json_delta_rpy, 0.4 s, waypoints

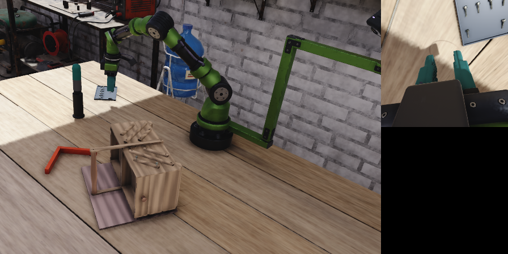R 114 -468 89, -1 -7 -100, -73 -68 6, 29. Camera 1016 626 708, -71 -51 -49, -63 77 12

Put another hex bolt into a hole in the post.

{"arm": {"position": {"x": -88.3, "y": -87.5, "z": -50.8}, "rotation": {"roll": 3.9, "pitch": -1.0, "yaw": -7.8}}}
